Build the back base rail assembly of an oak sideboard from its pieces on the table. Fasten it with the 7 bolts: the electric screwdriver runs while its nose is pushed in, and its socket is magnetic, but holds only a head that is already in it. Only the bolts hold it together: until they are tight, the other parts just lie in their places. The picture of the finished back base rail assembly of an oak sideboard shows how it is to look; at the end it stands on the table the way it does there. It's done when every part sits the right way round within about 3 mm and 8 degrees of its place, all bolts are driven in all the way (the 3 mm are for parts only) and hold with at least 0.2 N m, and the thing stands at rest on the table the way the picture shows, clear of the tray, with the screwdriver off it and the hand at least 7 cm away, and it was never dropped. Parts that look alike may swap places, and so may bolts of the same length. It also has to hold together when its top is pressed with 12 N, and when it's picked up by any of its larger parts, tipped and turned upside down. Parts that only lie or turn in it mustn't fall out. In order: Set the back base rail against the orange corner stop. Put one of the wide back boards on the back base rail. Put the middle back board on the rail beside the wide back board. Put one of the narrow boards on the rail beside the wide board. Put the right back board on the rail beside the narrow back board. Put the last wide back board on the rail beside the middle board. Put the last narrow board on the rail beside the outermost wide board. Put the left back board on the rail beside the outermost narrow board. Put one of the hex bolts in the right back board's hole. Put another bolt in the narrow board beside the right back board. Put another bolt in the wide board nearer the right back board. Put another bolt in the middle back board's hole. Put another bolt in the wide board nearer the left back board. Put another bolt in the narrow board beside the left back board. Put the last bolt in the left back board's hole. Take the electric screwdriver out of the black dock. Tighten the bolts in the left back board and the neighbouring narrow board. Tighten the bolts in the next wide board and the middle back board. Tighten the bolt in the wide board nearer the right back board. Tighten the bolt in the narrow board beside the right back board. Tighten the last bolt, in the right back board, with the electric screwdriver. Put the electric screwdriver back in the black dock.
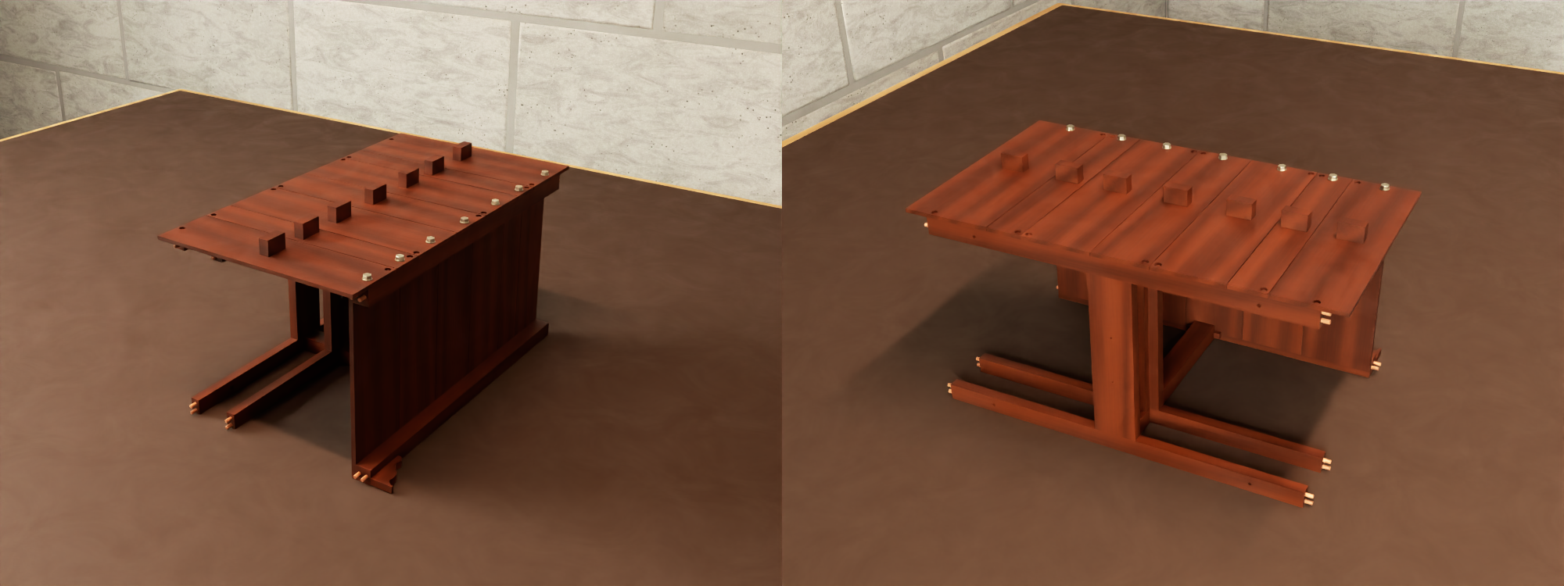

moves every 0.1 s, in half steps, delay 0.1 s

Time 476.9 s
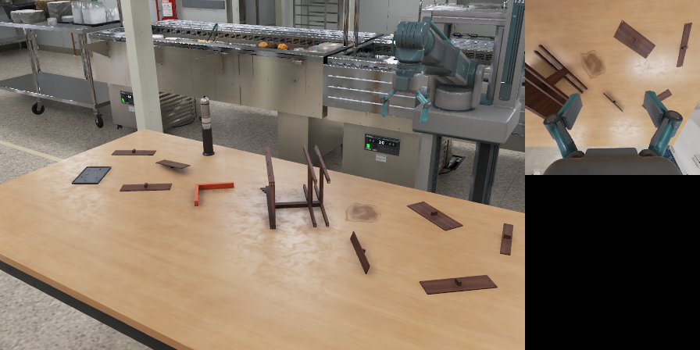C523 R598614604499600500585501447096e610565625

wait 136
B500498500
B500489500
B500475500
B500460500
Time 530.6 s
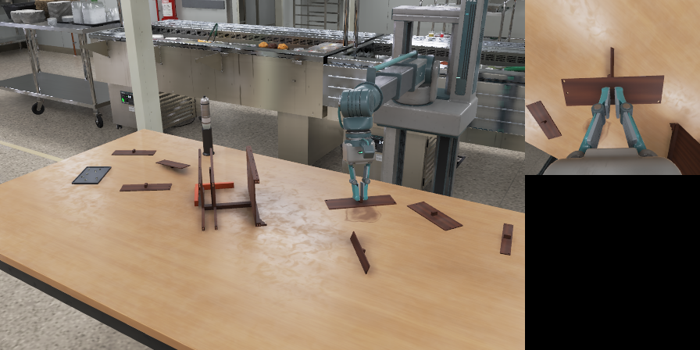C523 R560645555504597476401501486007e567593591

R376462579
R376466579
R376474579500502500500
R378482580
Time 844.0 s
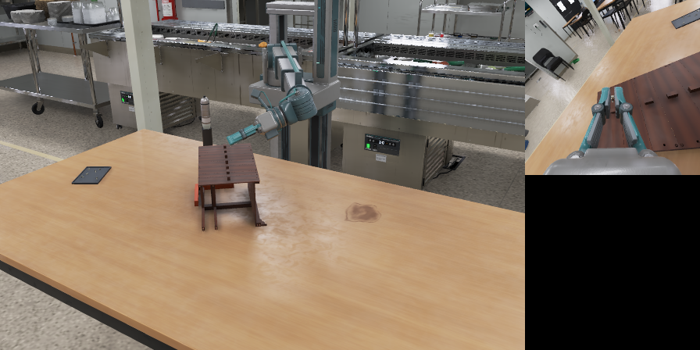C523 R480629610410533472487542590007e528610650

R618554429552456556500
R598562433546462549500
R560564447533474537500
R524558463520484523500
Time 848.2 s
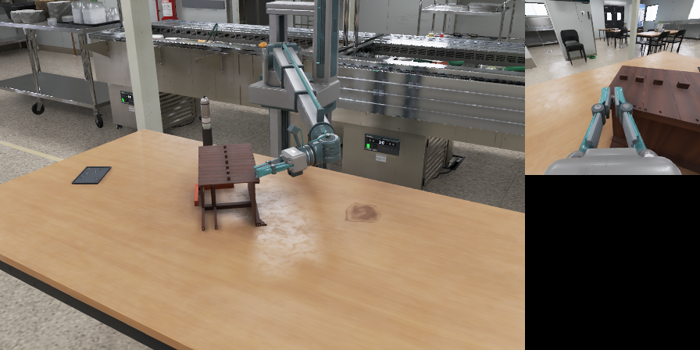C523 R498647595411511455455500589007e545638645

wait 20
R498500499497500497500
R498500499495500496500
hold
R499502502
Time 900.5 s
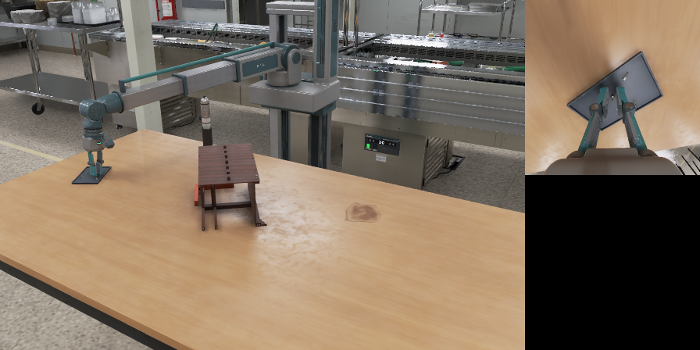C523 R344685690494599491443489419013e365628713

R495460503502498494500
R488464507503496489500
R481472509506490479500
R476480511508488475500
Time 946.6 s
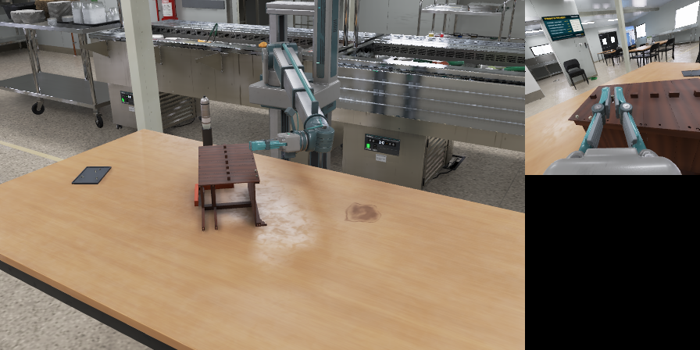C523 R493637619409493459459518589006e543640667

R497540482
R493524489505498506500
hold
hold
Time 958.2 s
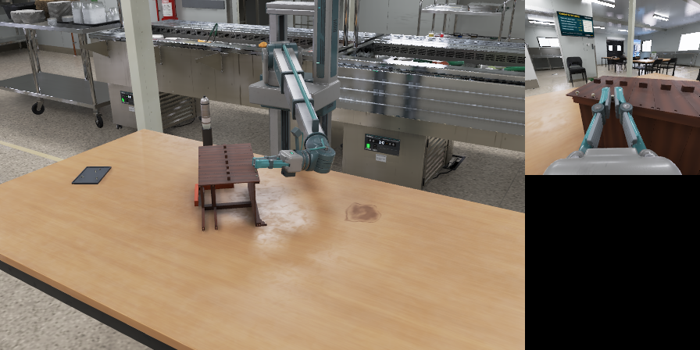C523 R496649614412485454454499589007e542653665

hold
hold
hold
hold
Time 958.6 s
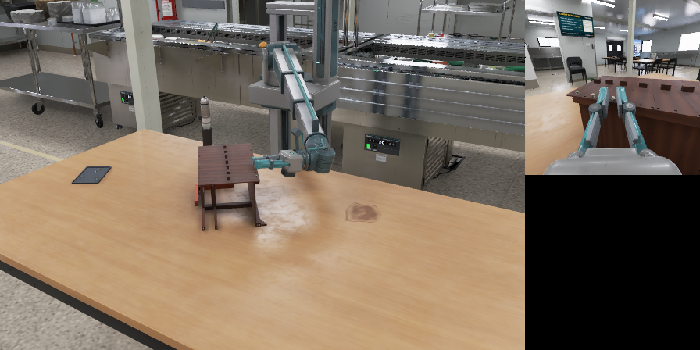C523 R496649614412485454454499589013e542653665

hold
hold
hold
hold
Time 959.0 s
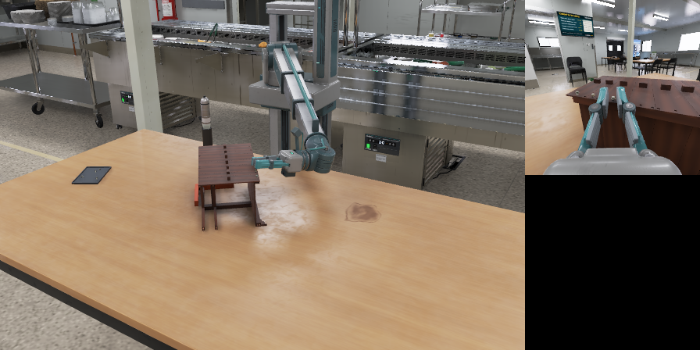C523 R496649614412485454454499589013e542653665

hold
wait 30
R505498504
R518496510
R530486518501500496500
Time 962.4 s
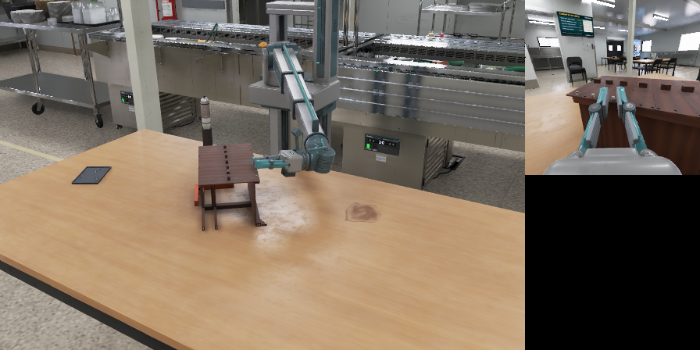C523 R496649614412485454454499589013e543653665

R540466527505502491500
R529452534511504478500
R495448538519508458500
R452450540527512437500
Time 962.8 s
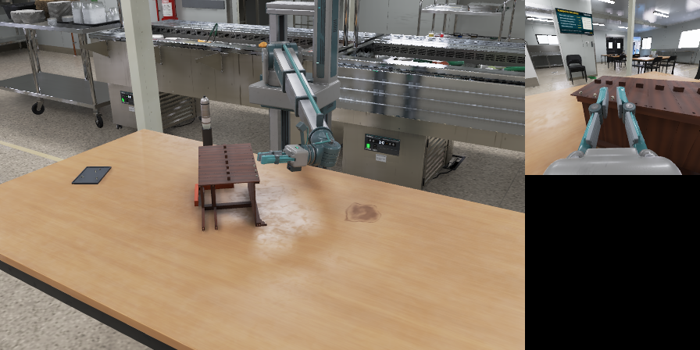C523 R501645617412489454454499589013e547648668

R421454541534516423500
R403458544533518418500
R392462547530518423500
R379468549525520432500
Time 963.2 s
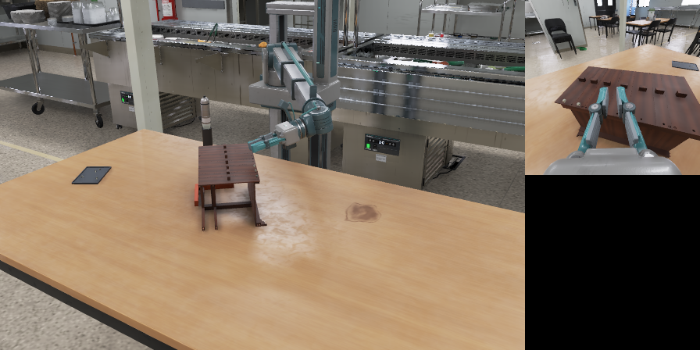C523 R491638624411527463461500592013e539622670

R369472554517520443500
R364480555513522452500
R362490556510522461500
R360502554507524464500
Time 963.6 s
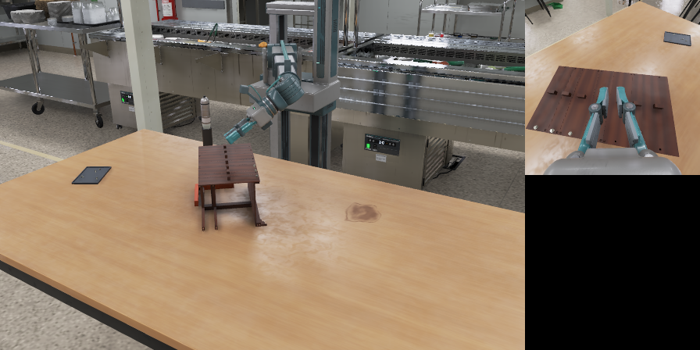C523 R474634630421555475470500595013e516602670

R361514552505524468500
R361522552503524470500
R365528553502524473500
R365534551501524475500
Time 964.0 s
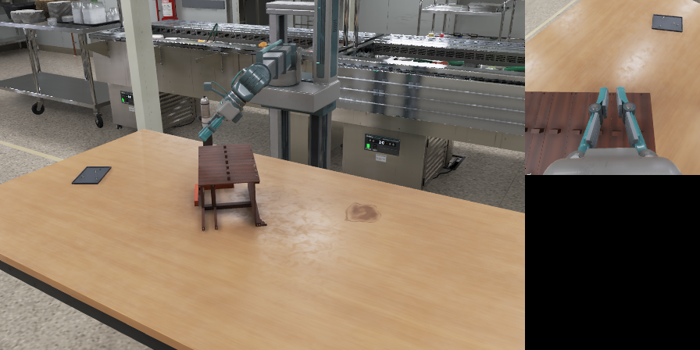C523 R451634639432572488484501599013e493596671

R367540552501524475500
R365544551501524477500
R365546553501524477500
R363546552498524479500
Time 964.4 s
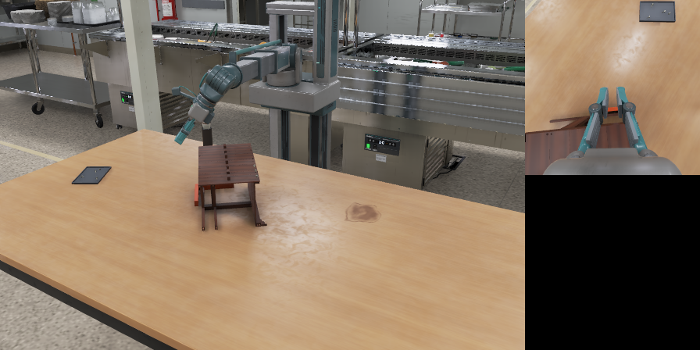C523 R430640647441580496496502600013e470597674

R363546552498524479500
R363546552498524480500
R365546553498524480500
R367546554495524482500
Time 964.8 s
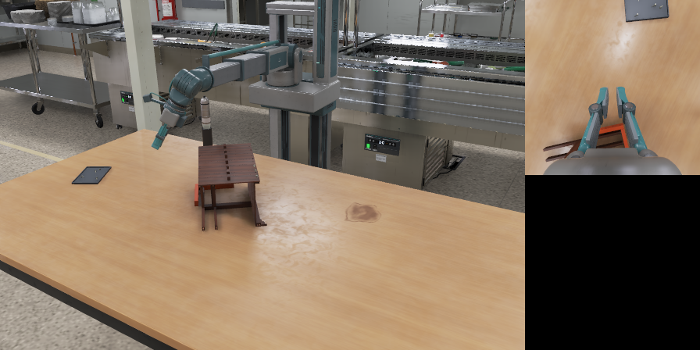C523 R409647655450587502509503600013e446600677

R367544554495524482500
R367542554495524484500
R369542554495524484500
R369542554494524486500
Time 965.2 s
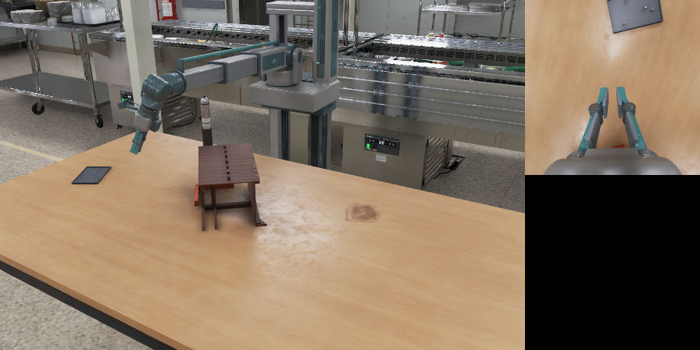C523 R389654663459591506522503597013e423604682

R369542554494524486500
R367542554494524486500
R365542551494522486500
R365542551491522487500
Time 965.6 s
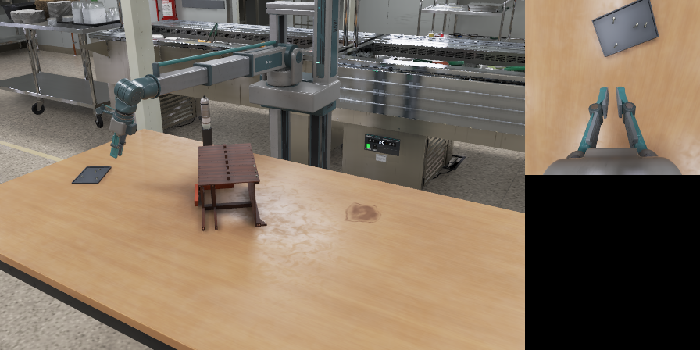C523 R369661671468594508535504594013e401608688

R366544549491524487500
R370548548491524489500
R378552544493522489500
R397556538494518492500
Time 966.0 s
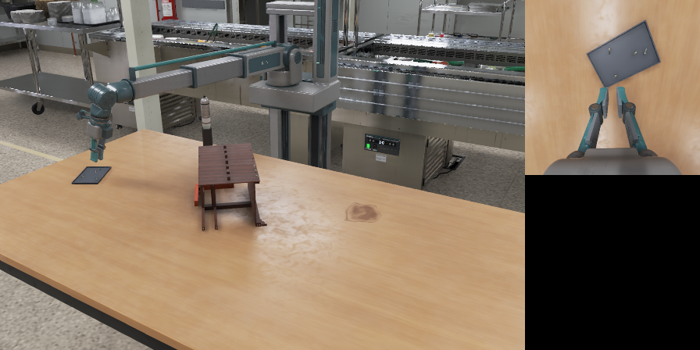C523 R351666678475596508545505589013e378613694

R430556525
R460550513499508498500
R484534505
hold
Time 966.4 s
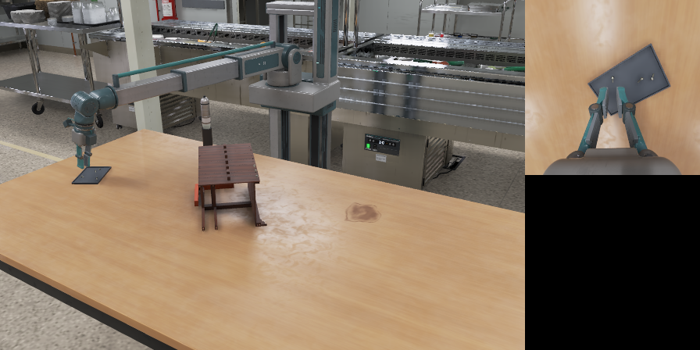C523 R335676684480598507553505584013e364620698

R498506499500500500500
hold
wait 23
R497506503
R489516507
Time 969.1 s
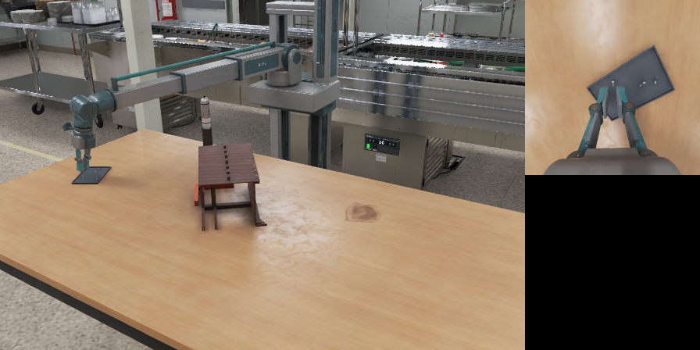C523 R335678684480598507554505584013e363622698

R482526511
R477532514
R478532512
R484530510
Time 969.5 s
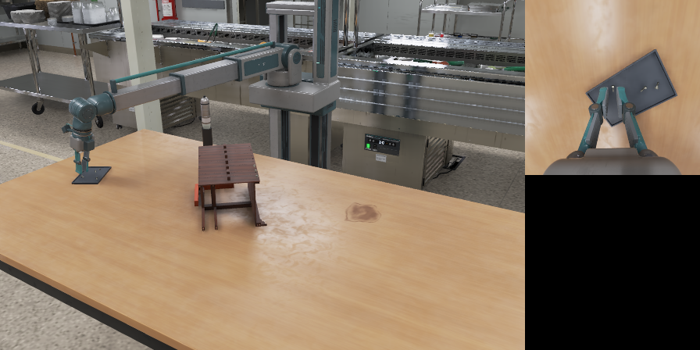C523 R333680685480598507554505584013e361625699

R490524505
R495518503
hold
R498506501
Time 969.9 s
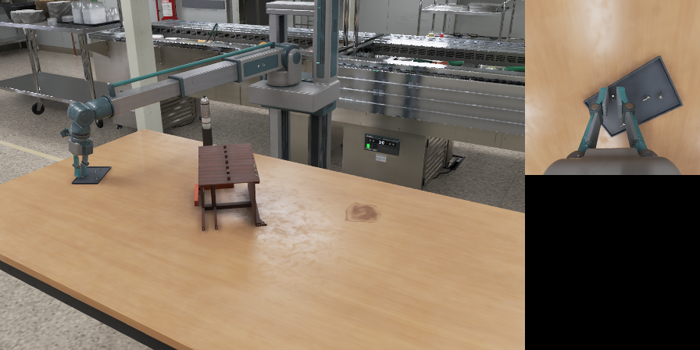C523 R331685686480598507554505584013e359628700

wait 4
R499502502500502500500
hold
hold
hold
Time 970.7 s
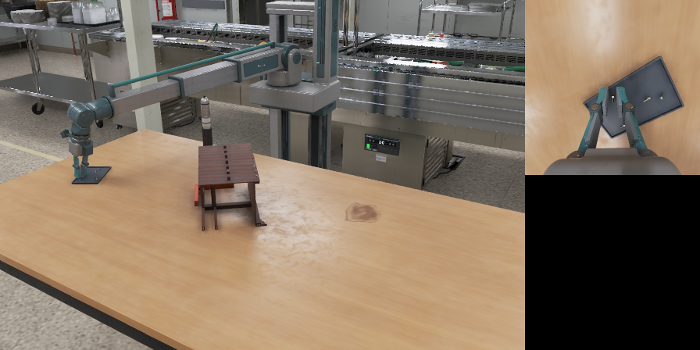C523 R331685686480598507554505584013e359629701

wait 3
R498502499
R498502499499500502493
R498502499499500502493
R500502500499500502493
R500502500500500500491
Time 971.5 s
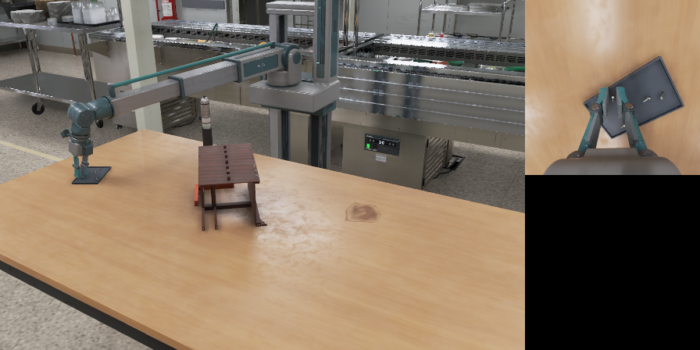C523 R330685686480598507555505584013e359629701

hold
hold
hold
hold
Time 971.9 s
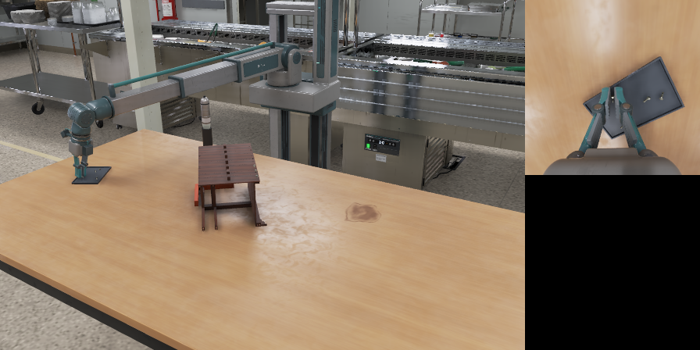C523 R330685686480598507555506584006e359629701

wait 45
R501500498
R503484497500498500500
R510464495
R538444486500494500500
R572436476500492500500
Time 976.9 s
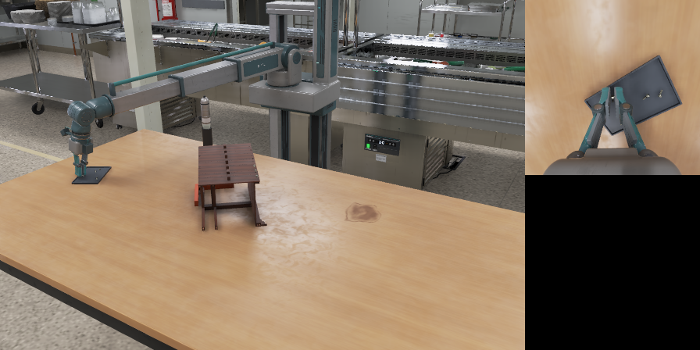C523 R331683686480598507554506584006e359627701

R605438465502488501500
R625440459502486501500
R632442457503484503500
R635444453503484503500
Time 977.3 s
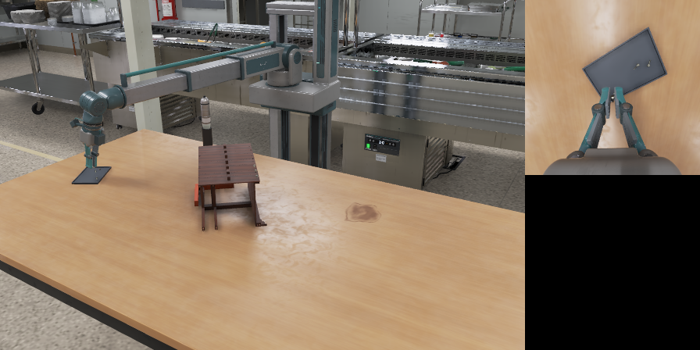C523 R346673681479598506549505587006e371619697

R635442453505484504500
R634442451505484506500
R636444451505484506500
R636444451504484507500
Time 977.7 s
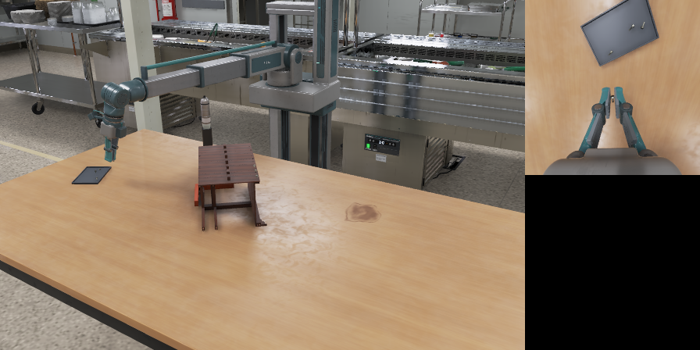C523 R367664674476597506541504591006e392611692

R634442451505484510500
R634442451507484512500
R633446448506484514500
R633446448507484517500
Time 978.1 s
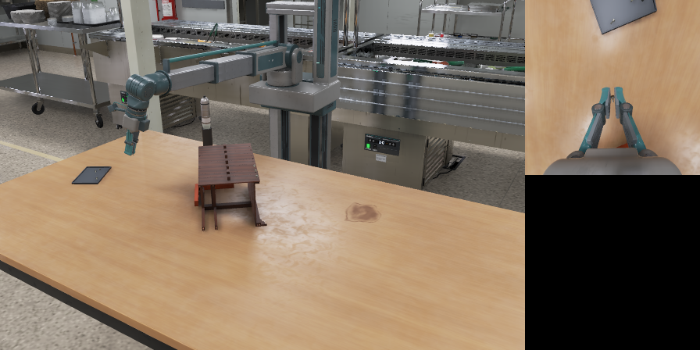C523 R387656666470595507533504594006e413604685

R634446451507486519500
R635446453508486521500
R635446453508484523500
R635444455507484525500
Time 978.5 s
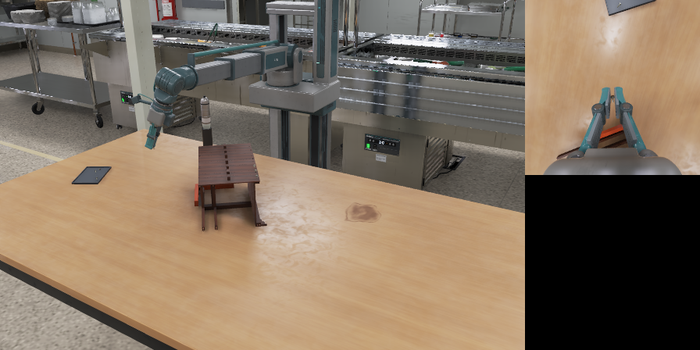C523 R407647659460591507525503597006e436598678

R635442453508484530500
R635442453507484531500
R635444449506484535500
R633448446505484537500
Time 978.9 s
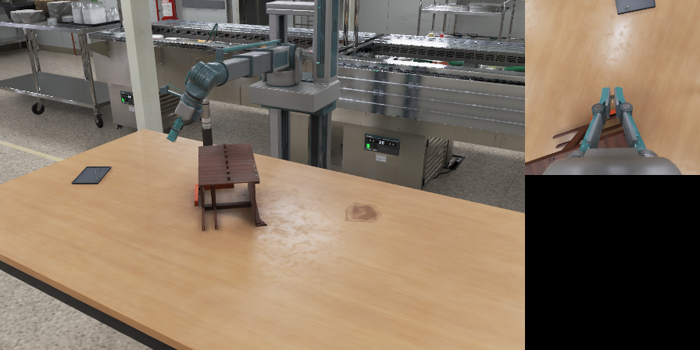C523 R425640652448585507517502598006e462594672

R635452447506486542500
R638458446506486544500
R639470448504486547500
R639480448504484549500
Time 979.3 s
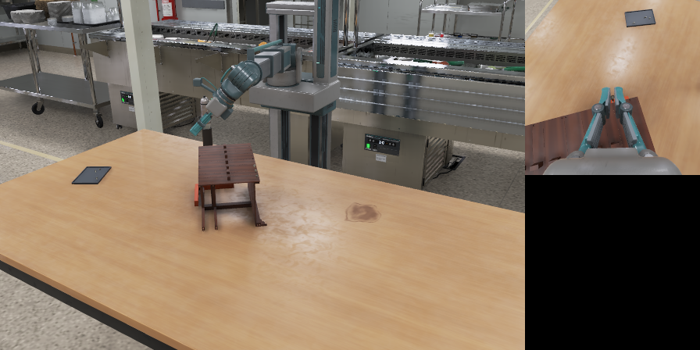C523 R449631643429571504508502600006e488594666

R636494451503484551500
R631502454503486551500
R624514456501486552500
R617524458499488552500
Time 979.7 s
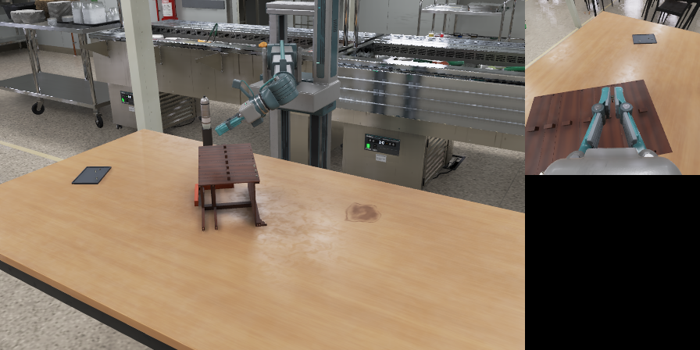C523 R469630636413549499500501600006e515602662

R610532460497488551500
R603536462497488551500
R599540463496488553500
R590542465497488551500
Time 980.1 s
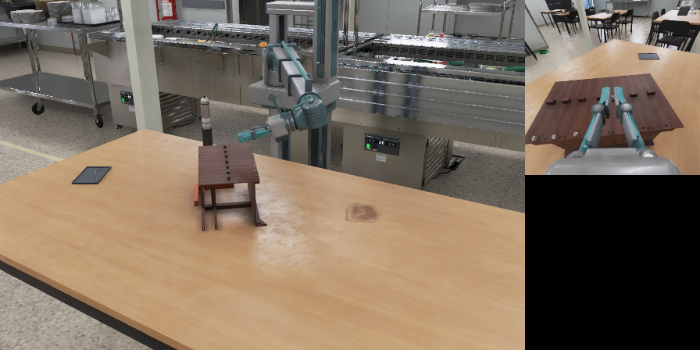C523 R484634631404527494494501600006e536618659

R566548470495490543500
R536554478496492532500
R509548484
R492540491499498510500
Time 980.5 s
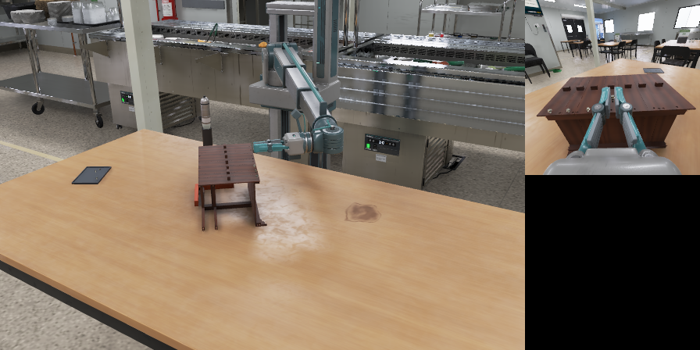C523 R496642625401502488488501599006e548636657

R489524495
hold
R496504499
hold
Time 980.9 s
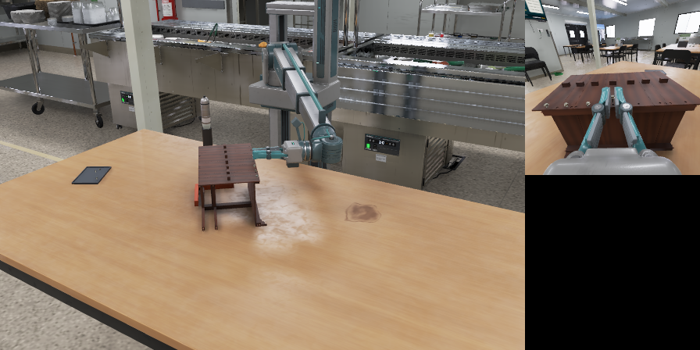C523 R494645624401499487487501599006e548643656

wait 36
R500502500
R499506502498500499500
R499510502
R499510502
R500508500
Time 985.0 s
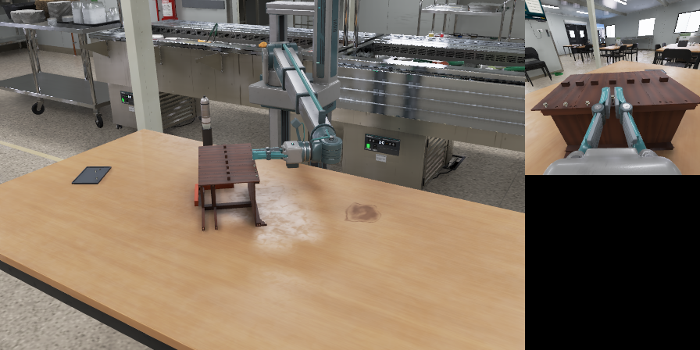C523 R494646625401499487487501599006e547644656

R500506500
R500506500
hold
R500506500
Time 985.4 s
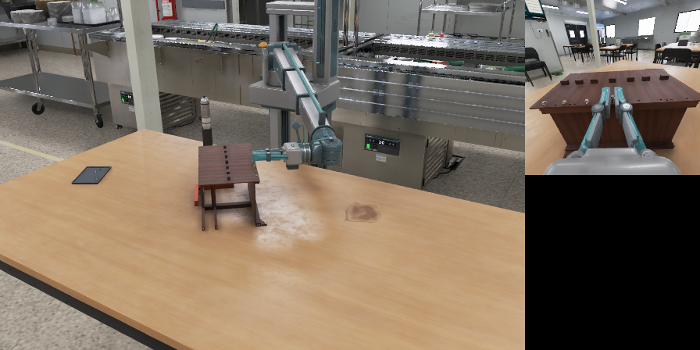C523 R494647625401499487487502599006e547645656

R500508500
R500500500
hold
hold
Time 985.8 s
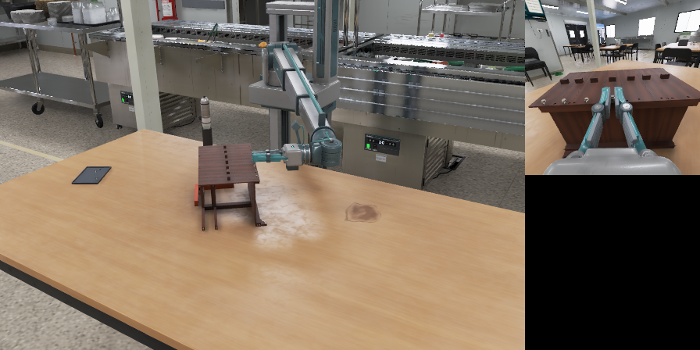C523 R494648625401499487487502599006e547645656

hold
hold
hold
hold
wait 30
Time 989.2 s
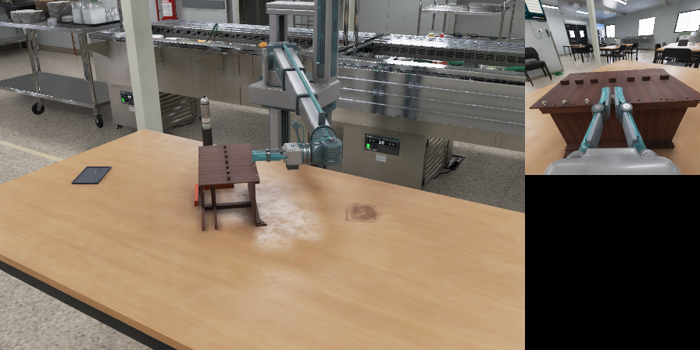C523 R494647625401499487487502599006e547645656

hold
hold
hold
hold
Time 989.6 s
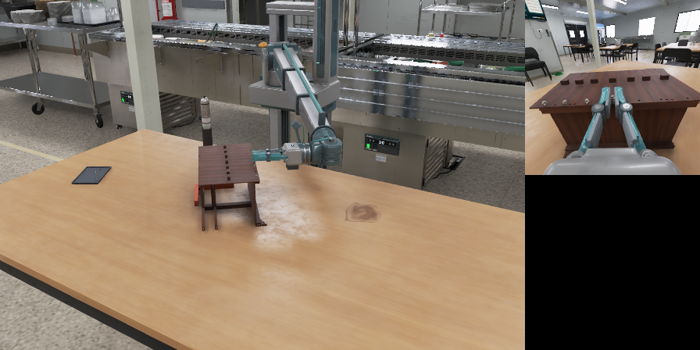C523 R494647625401499487487502599006e547645656

hold
hold
hold
R498498499
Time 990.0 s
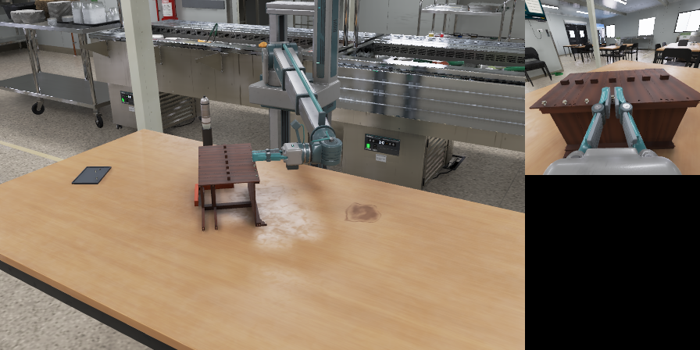C523 R494647625401499487487502599006e547645656

hold
R498500499
R498502499
hold
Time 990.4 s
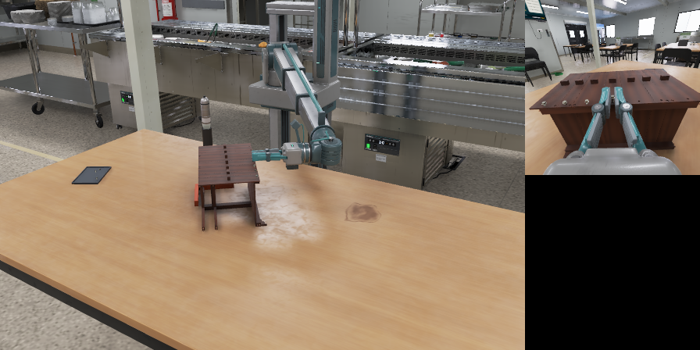C523 R494647624401499487487502599006e547645656

R498504499
R498506499
hold
R500500500
